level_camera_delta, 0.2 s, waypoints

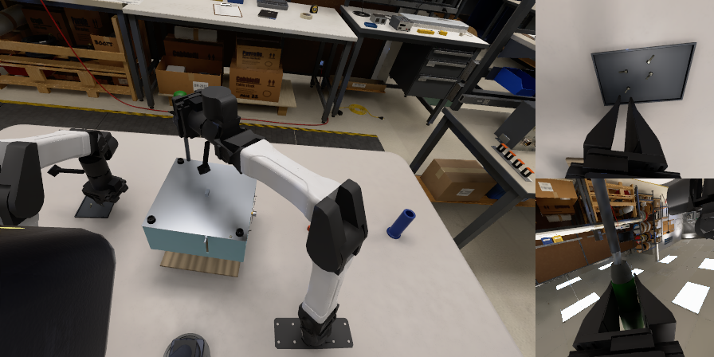R -177 407 591, -69 9 72, -72 1 -69, 29. L -445 698 536, 0 100 0, 23 0 97, 14. Camera 1497, 9 71 70, 99 -12 0

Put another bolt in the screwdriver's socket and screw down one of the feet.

R500500500500500500490 L500500500500500500500
